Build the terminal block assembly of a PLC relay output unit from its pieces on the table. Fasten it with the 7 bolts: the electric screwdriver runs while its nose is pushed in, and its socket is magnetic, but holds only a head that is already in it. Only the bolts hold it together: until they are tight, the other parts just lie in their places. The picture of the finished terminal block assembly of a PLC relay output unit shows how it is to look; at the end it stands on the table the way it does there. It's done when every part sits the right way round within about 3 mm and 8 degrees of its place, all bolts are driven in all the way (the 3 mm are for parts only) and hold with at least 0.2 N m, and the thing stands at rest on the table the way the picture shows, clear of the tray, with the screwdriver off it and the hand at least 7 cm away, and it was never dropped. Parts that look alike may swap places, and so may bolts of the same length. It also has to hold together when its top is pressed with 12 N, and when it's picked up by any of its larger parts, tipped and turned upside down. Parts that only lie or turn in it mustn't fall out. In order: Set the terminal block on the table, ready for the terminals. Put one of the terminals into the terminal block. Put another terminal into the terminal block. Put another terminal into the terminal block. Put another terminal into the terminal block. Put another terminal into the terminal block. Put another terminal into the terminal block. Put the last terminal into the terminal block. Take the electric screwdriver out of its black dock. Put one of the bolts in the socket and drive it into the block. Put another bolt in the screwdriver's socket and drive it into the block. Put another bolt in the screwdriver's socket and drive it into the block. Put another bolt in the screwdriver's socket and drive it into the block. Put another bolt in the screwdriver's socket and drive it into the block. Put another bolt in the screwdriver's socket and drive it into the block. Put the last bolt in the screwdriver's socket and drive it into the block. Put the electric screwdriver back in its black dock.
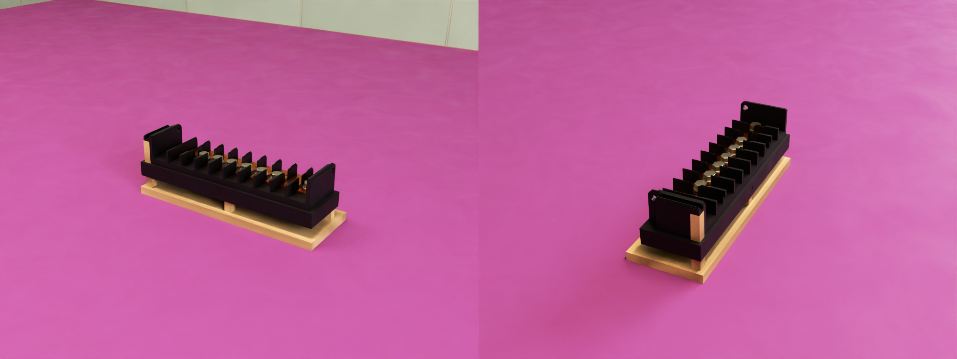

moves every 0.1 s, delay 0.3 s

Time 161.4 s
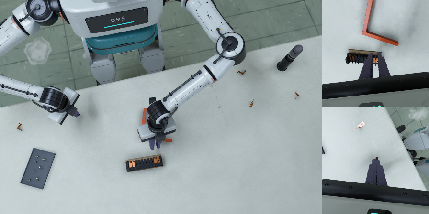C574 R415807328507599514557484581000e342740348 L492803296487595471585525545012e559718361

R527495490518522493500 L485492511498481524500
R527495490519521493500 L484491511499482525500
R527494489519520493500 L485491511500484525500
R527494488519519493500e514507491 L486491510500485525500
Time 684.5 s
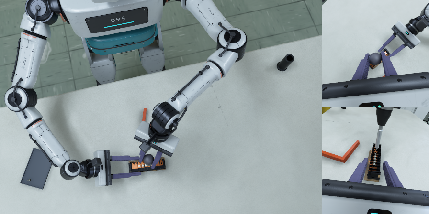C574 R482809278584553511513501401050e381756328 L493770276478589460410497543035e555712360

R516505502500500502500 L500507500
R512507502 L500506500
R508509501500500500495 L500504500
R507508501500500500500
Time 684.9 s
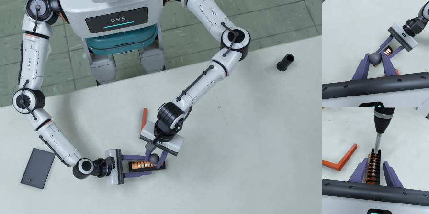C574 R490810279582556511513501401050e389756327 L494773276479589460410498543035e556713360

R506506501
R505504501499500500505
R503502501500500500514 L500499500
hold
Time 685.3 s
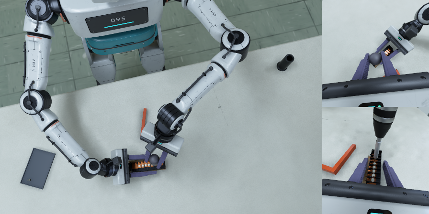C574 R494814279582556511513501401050e392757327 L494775276479589460410498543035e556714360

R500500500500500500494
R500500500500500500482
hold
hold
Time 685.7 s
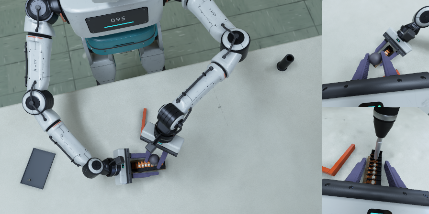C574 R495815279582556511513501401059e393758327 L494775276479589460410498543035e556714360

hold
R500500500500500500496
hold
hold
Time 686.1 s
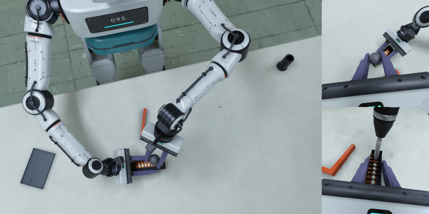C574 R495815279582556511513501401041e393758327 L494775276479589460410498543035e556714360

hold
hold
hold
hold
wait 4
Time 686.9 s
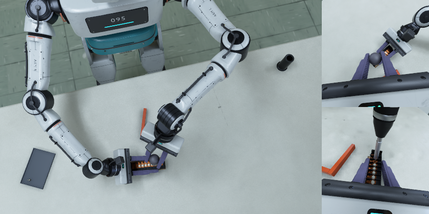C574 R495815279582556511513501401038e393758327 L494775276479589460410498543035e556714360

hold
hold
hold
hold
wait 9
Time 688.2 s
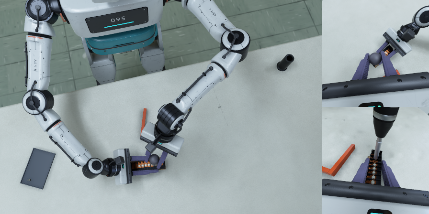C574 R495815279582556511513501401038e393758327 L494775276479589460410498543035e556714360

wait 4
R500500500499500500490
R500500500499500500490 L500500500
R500500500500500500490 L500501501
L500501501
L500500501
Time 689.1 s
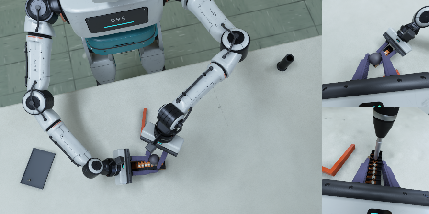C574 R495815279582556511513500401038e393758327 L494775276479589460410498543035e556714360

L500501501
L500502501
L500502500
L500501500
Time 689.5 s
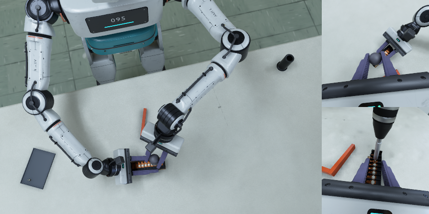C574 R495815279582556511513501401038e393758327 L494776276479589460410498543035e556715360

hold
L500500501
L500501500
hold
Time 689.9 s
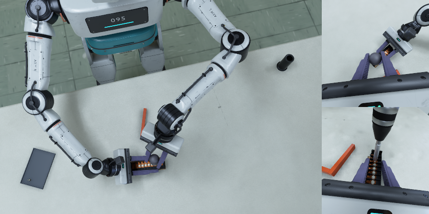C574 R495815279582556511513501401038e393758327 L494777276479589460410498543035e556715360

L501500500
L501500501
L500500501
L499500500
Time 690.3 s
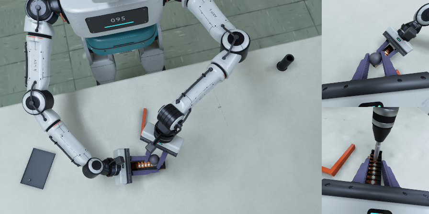C574 R495815279582556511513501401038e393758327 L494777276479589460410498543035e556715360

L499500500
L500501500
hold
L500500500
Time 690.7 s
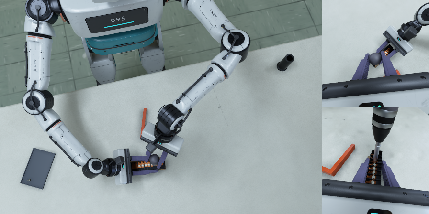C574 R495815279582556511513501401038e393758327 L494778276479589460410498543035e556716360

hold
L500500500e499496500
hold
L501500501
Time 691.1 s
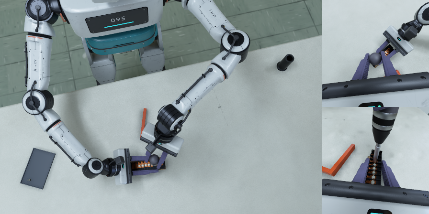C574 R495815279582556511513501401038e393758327 L494778276479589460410498543035e556716360

hold
L501500501500500499500
L499500501
L498500500
